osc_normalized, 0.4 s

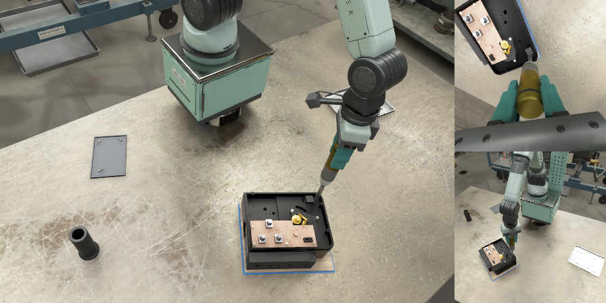R 466 3 244, 7 -2 -100, -70 71 -7, 33. Camera 662 -489 829, -46 40 -80, 57 82 8

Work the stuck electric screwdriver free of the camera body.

[0.000, 0.000, 0.000, 0.000, 0.000, 0.000, 1.00]
